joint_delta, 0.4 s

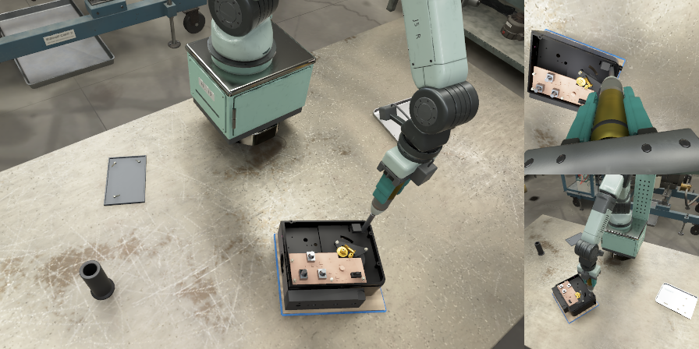R joints -22 37 -22 104 16 43 -8, 473 5 216, -1 -4 -100, 0 100 -4, 34. Camera 662 -489 829, -46 40 -80, 57 82 8

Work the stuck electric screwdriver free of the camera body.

R484513494508492478515490
